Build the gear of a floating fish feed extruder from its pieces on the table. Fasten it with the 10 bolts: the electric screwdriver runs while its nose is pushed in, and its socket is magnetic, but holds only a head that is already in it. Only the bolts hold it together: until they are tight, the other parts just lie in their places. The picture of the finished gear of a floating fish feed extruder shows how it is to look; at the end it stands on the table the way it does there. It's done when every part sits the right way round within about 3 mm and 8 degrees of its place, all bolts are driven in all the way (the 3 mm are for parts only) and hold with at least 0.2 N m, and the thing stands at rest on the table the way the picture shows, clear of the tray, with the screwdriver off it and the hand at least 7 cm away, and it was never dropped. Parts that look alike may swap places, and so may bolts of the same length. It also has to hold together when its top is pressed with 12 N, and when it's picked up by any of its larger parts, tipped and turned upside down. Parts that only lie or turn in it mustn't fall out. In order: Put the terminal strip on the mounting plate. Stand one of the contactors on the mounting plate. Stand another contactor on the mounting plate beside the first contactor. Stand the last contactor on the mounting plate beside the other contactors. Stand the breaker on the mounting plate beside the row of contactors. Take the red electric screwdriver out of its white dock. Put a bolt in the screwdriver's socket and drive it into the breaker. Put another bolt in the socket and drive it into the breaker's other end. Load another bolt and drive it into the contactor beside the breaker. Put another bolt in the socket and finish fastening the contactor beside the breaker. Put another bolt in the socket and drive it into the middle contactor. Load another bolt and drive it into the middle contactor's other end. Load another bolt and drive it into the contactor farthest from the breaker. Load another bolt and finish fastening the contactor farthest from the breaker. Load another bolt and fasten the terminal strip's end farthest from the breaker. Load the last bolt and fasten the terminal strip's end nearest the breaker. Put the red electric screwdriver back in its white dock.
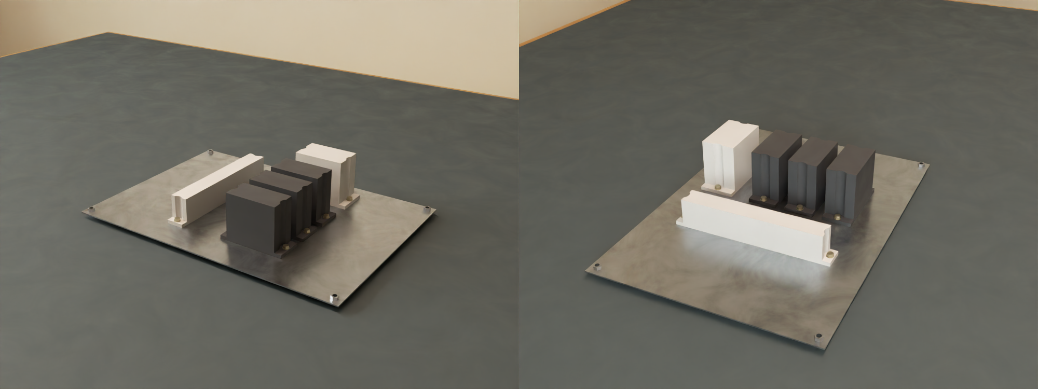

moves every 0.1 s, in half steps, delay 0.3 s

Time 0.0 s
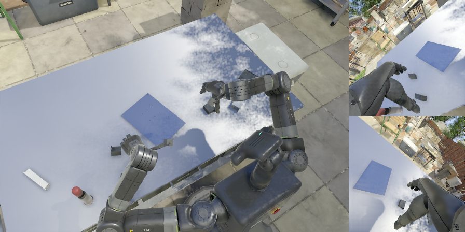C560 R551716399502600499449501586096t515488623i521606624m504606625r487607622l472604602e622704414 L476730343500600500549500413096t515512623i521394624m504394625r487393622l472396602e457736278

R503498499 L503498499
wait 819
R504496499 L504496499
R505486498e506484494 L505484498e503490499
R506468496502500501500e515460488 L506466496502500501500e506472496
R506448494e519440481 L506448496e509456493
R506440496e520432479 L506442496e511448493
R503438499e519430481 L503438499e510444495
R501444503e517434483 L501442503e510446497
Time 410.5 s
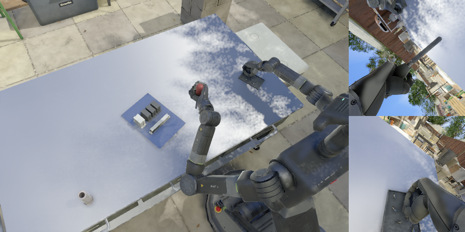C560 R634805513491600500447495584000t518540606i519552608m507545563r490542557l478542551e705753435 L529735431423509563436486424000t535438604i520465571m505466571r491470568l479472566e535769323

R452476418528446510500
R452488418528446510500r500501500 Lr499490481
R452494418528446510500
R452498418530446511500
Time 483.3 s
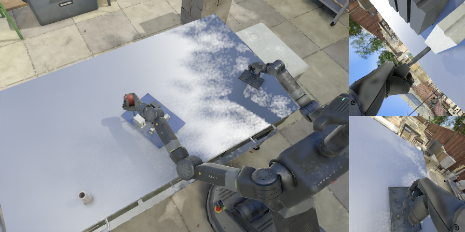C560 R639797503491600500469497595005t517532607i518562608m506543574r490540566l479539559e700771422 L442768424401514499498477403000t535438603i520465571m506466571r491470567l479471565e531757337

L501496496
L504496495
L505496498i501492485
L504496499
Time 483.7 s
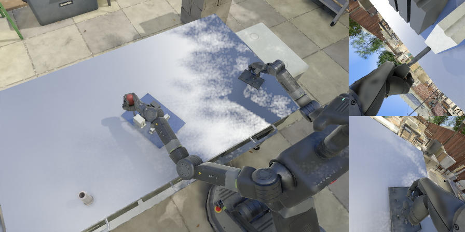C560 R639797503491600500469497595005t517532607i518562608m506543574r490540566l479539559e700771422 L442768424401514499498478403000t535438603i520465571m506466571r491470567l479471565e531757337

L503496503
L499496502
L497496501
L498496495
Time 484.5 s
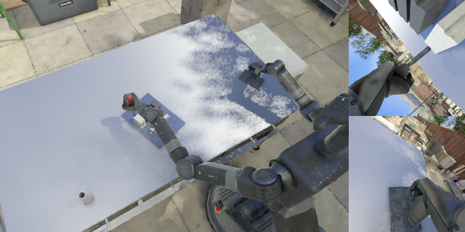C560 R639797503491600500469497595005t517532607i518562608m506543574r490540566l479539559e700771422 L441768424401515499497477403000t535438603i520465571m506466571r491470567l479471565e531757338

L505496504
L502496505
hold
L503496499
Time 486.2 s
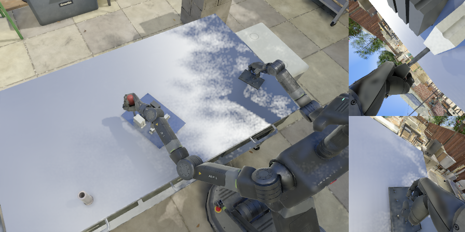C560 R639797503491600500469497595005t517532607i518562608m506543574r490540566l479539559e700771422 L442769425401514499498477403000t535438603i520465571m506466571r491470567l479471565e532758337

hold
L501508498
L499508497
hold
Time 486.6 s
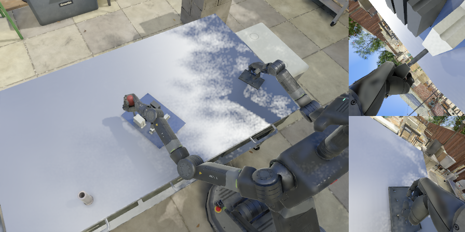C560 R639797503491600500469497595005t517532607i518562608m506543574r490540566l479539559e700771422 L442770424401515499497478403000t535438603i520465571m506466571r491470567l479471565e532757338

hold
L501508496
Ll498488482
hold
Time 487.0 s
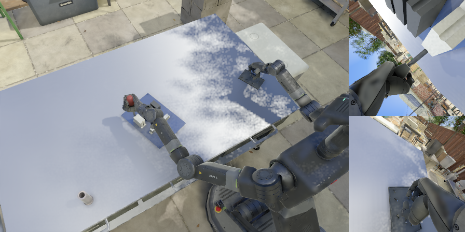C560 R639797503491600500469497595005t517532607i518562608m506543574r490540566l479539559e700771422 L442771425401516499497477403000t535438603i520465571m506466571r491470567l479471565e532757338

L501508496
hold
hold
L501508498m499490484l499488482
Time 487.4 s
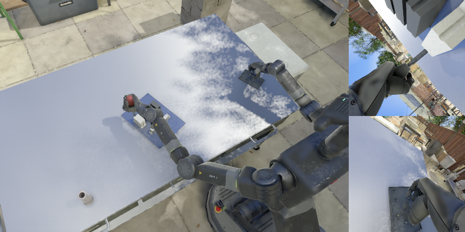C560 R639797503491600500469497595005t517532607i518562608m506543574r490540566l479539559e700771422 L442771425401516499497477403000t535438603i520465571m506466571r491470567l479471565e532757338

L501510498
hold
hold
hold
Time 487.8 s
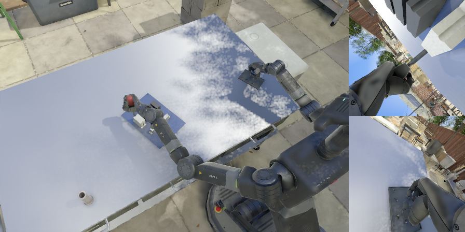C560 R639797503491600500469497595005t517532607i518562608m506543574r490540566l479539559e700771422 L442771424401516499497478403000t535438603i520465571m505466571r491470567l479471565e532757338

Lm500489485
hold
L503508497
hold
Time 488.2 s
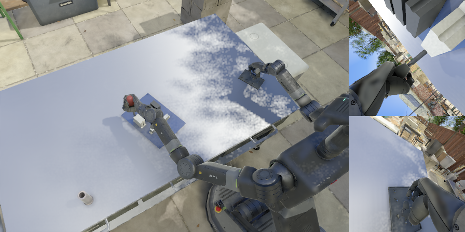C560 R639797503491600500469497595005t517532607i518562608m506543574r490540566l479539559e700771422 L442771425401516499497477403000t535438603i520465571m505466571r491470567l479471565e532757338

hold
L501508496
L501510496
hold
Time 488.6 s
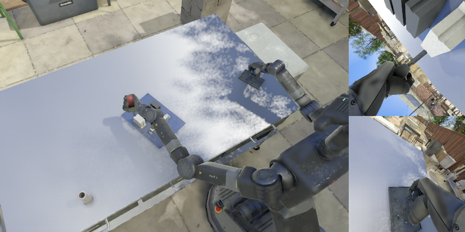C560 R639797503491600500469497595005t517532607i518562608m506543574r490540566l479539559e700771422 L442771425401516499497477403000t535438603i520465571m505466571r491470567l479471565e532757338

hold
hold
hold
hold
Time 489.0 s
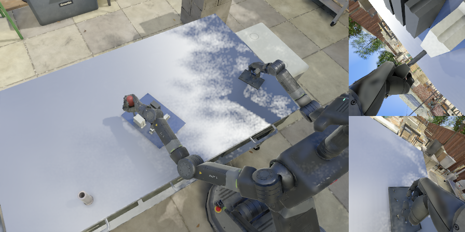C560 R639797503491600500469497595005t517532607i518562608m506543574r490540566l479539559e700771422 L442772424401516499497478403000t535438603i520465571m505466571r491470567l479471565e532757338

Lm501489485
hold
L501510496
hold
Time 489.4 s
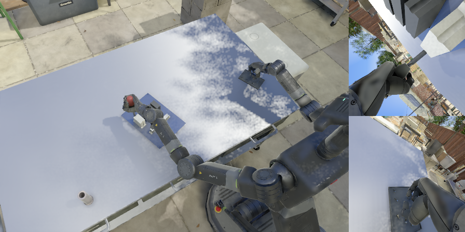C560 R639797503491600500469497595005t517532607i518562608m506543574r490540566l479539559e700771422 L442772424401516499497478403000t535438603i520465571m505466571r491470567l479471565e532757338

hold
Lm500489485
hold
hold
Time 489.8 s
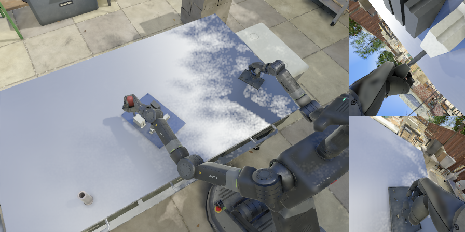C560 R639797503491600500469497595005t517532607i518562608m506543574r490540566l479539559e700771422 L442772424401516499497478403000t535438603i520465571m506466571r491470567l479471565e532757338

hold
L503510499
L503510499
hold
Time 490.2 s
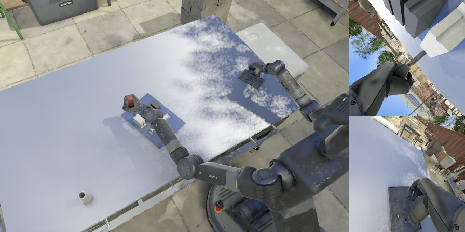C560 R639797503491600500469497595005t517532607i518562608m506543574r490540566l479539559e700771422 L442772424401516499497478403000t535438603i520465571m506466571r491470567l479471565e532757338

hold
Li501492486
Lm499489486
hold
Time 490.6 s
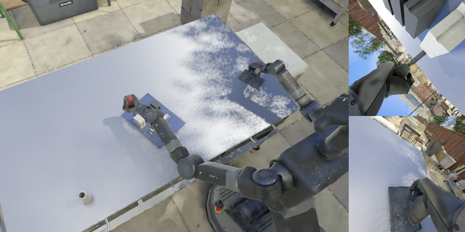C560 R639797503491600500469497595005t517532607i518562608m506543574r490540566l479539559e700771422 L442772425401516499497478403000t535438603i520465571m506466571r491470567l479472565e532757338

hold
hold
hold
hold
Lm500489486
Li502492486
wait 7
Lm501489485
hold
hold
Li501492486
hold
hold
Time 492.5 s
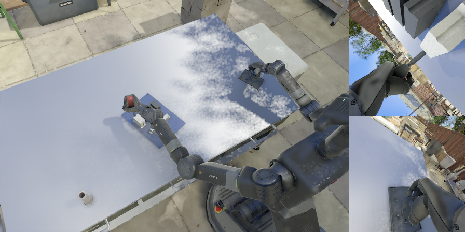C560 R639797503491600500469497595005t517532607i518562608m506543574r490540566l479539559e700771422 L442772425401516500497477403000t535438603i520465571m506466571r491470567l479471565e532757338

hold
hold
Lm500489485
hold
hold
hold
hold
Lm499489485
hold
Lr499489485
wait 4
Lm500489485
hold
hold
Lr499490484
Ll499488483
hold
Lm501489485
hold
hold
hold
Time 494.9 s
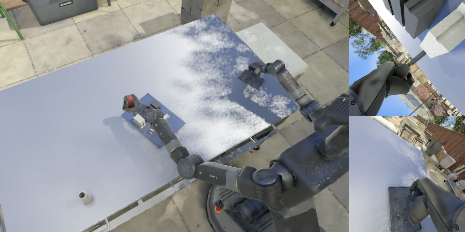C560 R639797503491600500469497595005t517532607i518562608m506543574r490540566l479539559e700771422 L442772425401516500497478403000t535438603i520465571m506466571r491470567l479471565e532757338

hold
hold
Lm500489485
hold
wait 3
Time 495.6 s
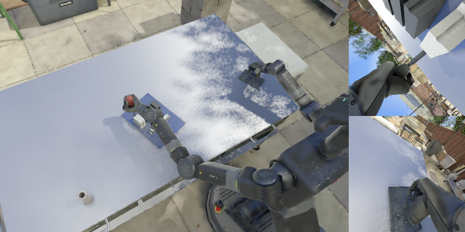C560 R639797503491600500469497595005t517532607i518562608m506543574r490540566l479539559e700771422 L442772425401516500497478403000t535438603i520465571m505466571r491470567l479471565e532757338

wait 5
Lm499489485
hold
hold
hold
hold
Lm500489485
Lr499490483
hold
hold
Ll498488482
R494508498500498500500 L501498496502498501500
R484524497500492500500 L501482498500500500500
R478536497500490500500 L497466503500500500500m501489485l499488482
R480538497500490500500 L494448506
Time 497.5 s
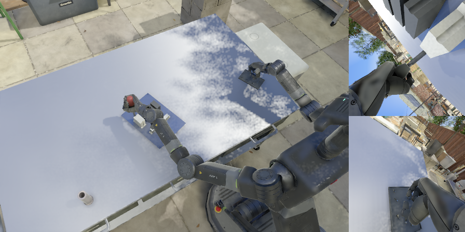C560 R639797503491600500469497595005t517532607i518562608m506543574r490540566l479539559e700771422 L442772425401516500497478403000t535438603i520465571m505466571r491470567l479471565e532757338

R489532496502492501500 L494426506
R495526496 L497422503
R499520497 L497424503
R501512498 L497436501m500489485
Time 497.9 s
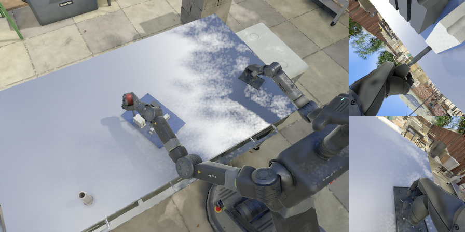C560 R635803503492600500463497593005t517532607i518562608m506543574r490540566l479539559e699772422 L440767426401516499497478403000t535438603i520464571m506466571r491470567l479471565e530755339

R503508499 L499460502
L502480501r500490484
hold
Lm499489485
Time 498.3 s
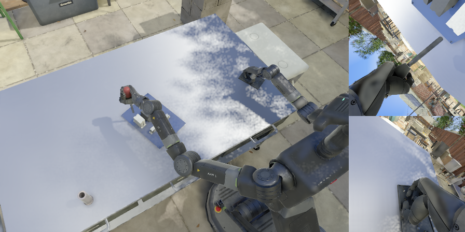C560 R634807503491600500461497592005t517532607i518562608m506543574r490540566l479539559e698773421 L439754426401516499497478403000t535438603i520464571m506466571r491470567l479471565e528749340

L503496499
Ll499488482
hold
Lr499490483
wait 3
R503502499
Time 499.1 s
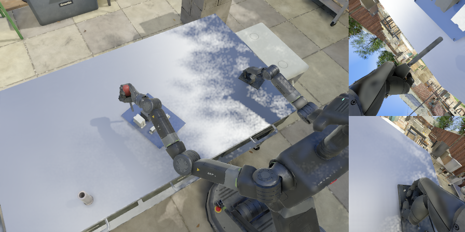C560 R634808503491600500461497592005t518532606i518562608m506543574r490540566l479539559e698773421 L439751426401516499497478403000t535438603i520464571m505466571r491470567l479471565e527748340

hold
Rt500505500i500494500
Lm500489485
Ri500494499 Lr498490484
Ri501494499
hold
Rt500501501
Rt500502500i500498500 Ll498488482
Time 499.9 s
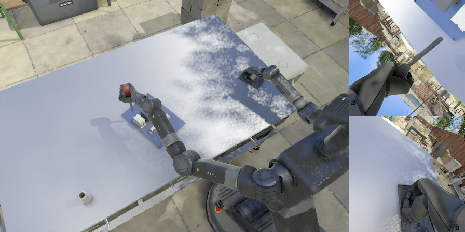C560 R634808503491600500461497592000t518537606i519556608m506543574r490540566l479539559e698773421 L439752426401516499497478403000t535438603i520464571m505466571r491470567l479471565e527748340

Rt500503500
R501502498t500499500i500499500
Rt500501499i500498499m500500499r500500499 Lr499490484
Rt501502498i501496498m500500497r500500497l500500498
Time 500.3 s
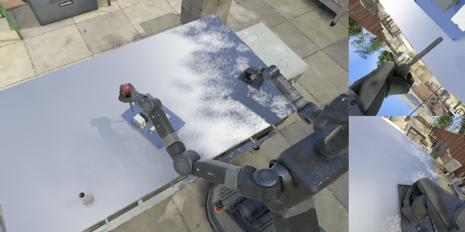C560 R634808503491600500461496592000t518538606i519552608m507543574r490540566l479539559e698773421 L439752426401516499497478403000t535438603i520464571m505466571r491470567l479471565e527748340

Ri501497498
Rt501503499i501497498m500500497r500500497l501500497
Rt500504499i500496498m500500497r500500497
Rm500500497l501501497
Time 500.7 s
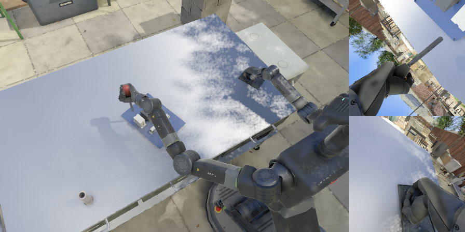C560 R634808503491600500462496592000t518538605i519551607m507543572r490540564l479539558e698773421 L439752426401516499497478403000t535438603i520464571m505466571r491470567l479471565e527748340

Rm500500497r500500497e486508493 Lr500490484l499488481
Ri501496498m500500497l500500498
R501494498m500500497r500501497l500500498
R501482496500498500500m500500497 Li501492485
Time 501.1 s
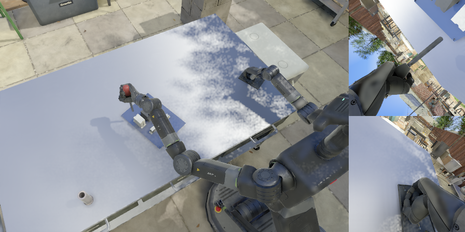C560 R634808503491600500462496592000t517538606i519551607m507543568r490540561l479539555e698773420 L439752426401516499497478403000t535438603i520464571m505466571r491470567l479471565e527748340

R493466485506490502500l500501498
R481454468514476503500t501504498m500501498r499501498 L503496499
R469452449521462505500l500501499
R462452438525454507500m500501499r499501499l500501499 Lr499490484l499488482
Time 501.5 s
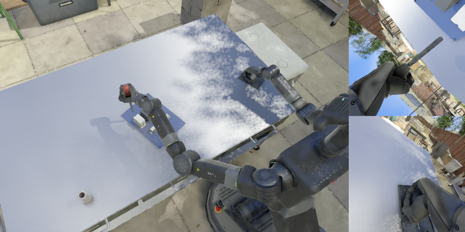C560 R634806503491600500461496592000t517539606i520551608m507543565r491541558l479540553e697774420 L439752427401516499497478403000t535438603i520465571m505466571r491470567l479471565e527748340

R460462433527450507500m500501499r500502499
R458474432527448507500
R458486432529448508500
R460494433529448508500
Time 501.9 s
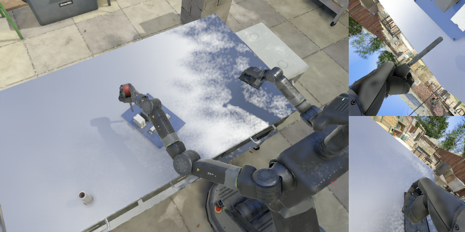C560 R627797493487598512439482577000t518539606i520551608m507544563r490542556l478541551e702776417 L439752426401516499497478403000t535438603i520465571m505466571r491470567l479471565e527748340

R460500433529448508500
R460502433529448508500
R459502435529448508500
R461500436529448508500 L505496498
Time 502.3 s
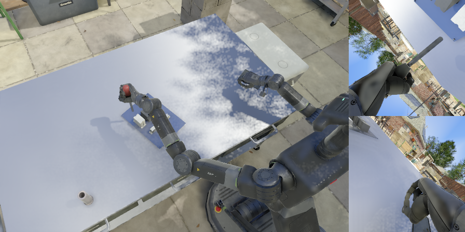C560 R618795481476594525418466546000t518539606i520551608m507545562r490543556l478541551e710777413 L439752426401516499497478403000t535438603i520465571m505466571r491470567l479471565e527748340

R461500436529448508500 L522498497501504496500
R461498436529448508500 L546500495504510495500i502492485r498490483
R459498435530448506500 L574502494507518492500e493530442
R459498435530448506500 L594504493510524491500
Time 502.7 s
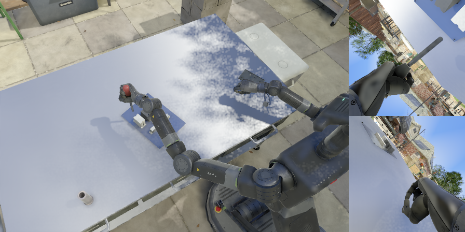C560 R609795468461586533410457507000t518539606i520551608m507545562r490543556l478541551e716775414 L440752426401516500497478403000t535438603i520465571m505466571r491470567l479471565e527748340

R459500435529448508500 L608508493510526489500
R457500436529446508500 L613508491510528489500i501492485
R457500436529446508500 L615508492508528488500
R456500438530448506500 L613508493508528488500
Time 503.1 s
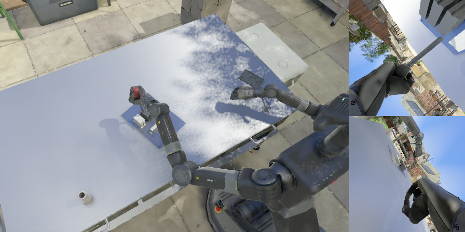C560 R600795456446578533416456467000t518539606i520551608m507545562r490543556l478541551e716772417 L454753426403520513483483403000t535438603i520465571m505466571r491470567l479471565e526754330

R458500439530448506500 L610508494510526489500l498488482
R458500439530448506500 L612508495510526489500r499490484
R460500439530448506500 L613508493510528489500
R460500437530448506500 L613508493508528488500
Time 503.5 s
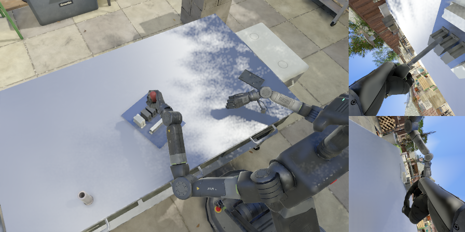C560 R590795443432569526436463432000t518539606i520551608m507545562r490543556l478541551e708774417 L477756425409525532464490407000t535438603i520465571m505466571r491470567l479471565e527760317

R460500437530448506500 L613508493508528488500l499488482
R458506439530448506500 L611508497510528489500m501489485
R457512441528448505500 L611510497510528489500
R457520441528450505500 L612510495510528489500
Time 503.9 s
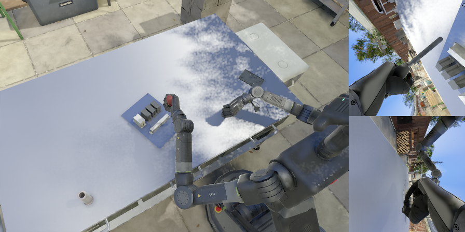C560 R581795430422562513467478408000t518539606i520551608m507545562r490543556l478541551e697775419 L499759425418529550447500415000t535438603i520465571m505466571r491470567l479472565e528763308

R465528450523460506500 L612510495508528488500
R475538464516472503500 L609510496508528488500m500489485r499489484
R488538481508486501500 L601512497508524490500
R496530492 L592522498507520492500
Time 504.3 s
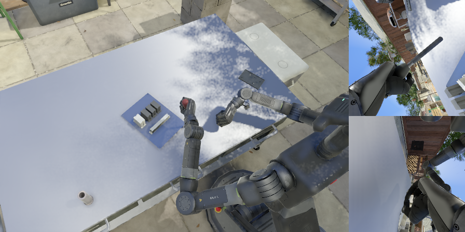C560 R572798418418557497501496400000t518539606i520551608m507545562r490543556l478541551e682773421 L521761425432530567433509427000t535438603i520465571m506466571r491470567l479471565e531766302

R503520499 L570532499505514493500
R504510499500500500500 L544538501m499489485
R503506499 L525536502
R503504499 L515528501
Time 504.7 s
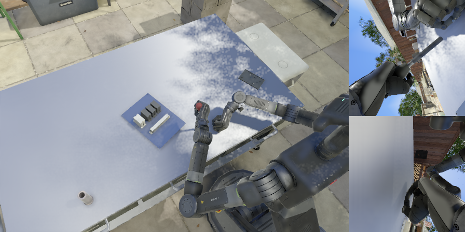C560 R569805414418557492510501401000t518539606i520551608m507545562r490543556l478541551e676773419 L540765425445530578423517439000t535438603i520465571m506466571r491470567l479471565e534770299

L508514501
L504504499
hold
hold
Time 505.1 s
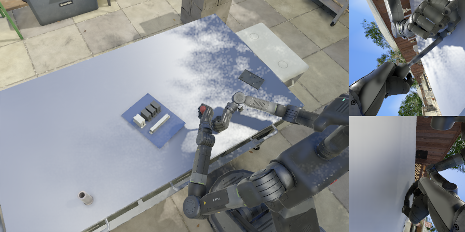C560 R569806414418557492511501401000t518539606i520551608m507545562r490543556l478541551e675774418 L545772425446530579422519440000t535438603i520465571m505466571r491470567l479471565e539774298

hold
hold
Rt501503499
hold
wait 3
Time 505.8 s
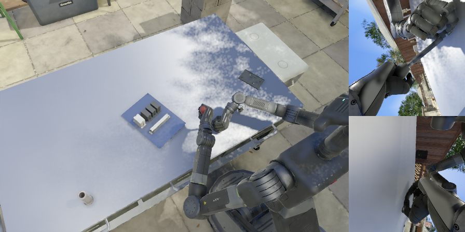C560 R569806414418557492511501401000t518539606i520551608m507545562r490543556l478541551e675774418 L545773425446530579422519440000t535438603i520465571m505466571r491470567l479471565e539774298

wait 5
Lm500489485
hold
Lr499489485
hold
hold
hold
Li501492485
hold
Lm500489486
Ll499488483
hold
hold
hold
hold
Ri501496497
hold
hold
Ri500496497
hold
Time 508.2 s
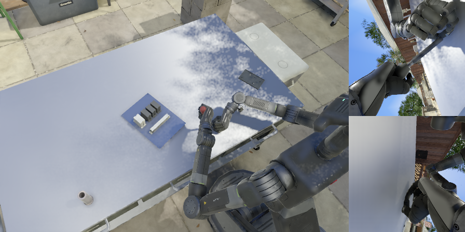C560 R569806414418557492511501401000t518539606i520551608m507545562r490543556l478541551e675774418 L545773425446530579422519440000t535438603i520464571m506466571r491470567l479471565e539774298

hold
hold
hold
hold
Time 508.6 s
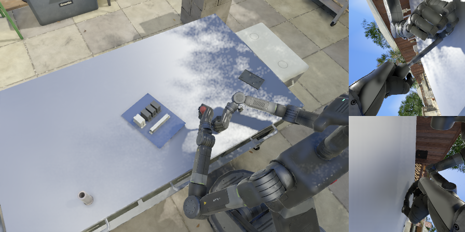C560 R569806414418557492511501401000t518538606i520551607m507545562r490543556l478541551e675774418 L545773425446530579422519440000t535438603i520464571m506466571r491470567l479471565e539774298

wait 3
L503500499
L504508499
L504516499
L506514500l498488483
L506508500
